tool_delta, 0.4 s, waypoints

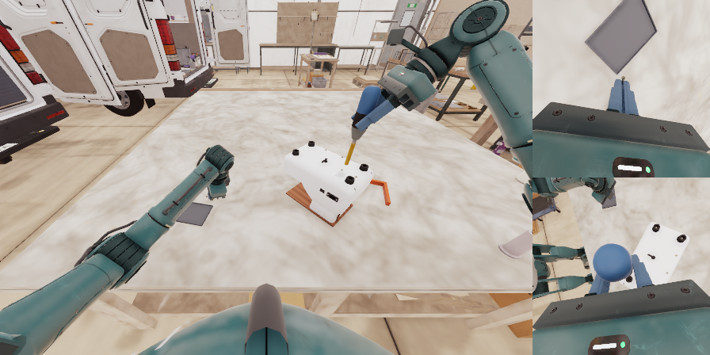R 221 167 407, -61 79 9, 15 0 99, 36. L -197 458 448, -35 91 24, -35 -37 86, 2. Base. Head 0 40. Camera 544, 0 64 77, 100 0 0

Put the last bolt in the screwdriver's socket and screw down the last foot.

R563504513500500500490 L459487465466508538498 B500500500
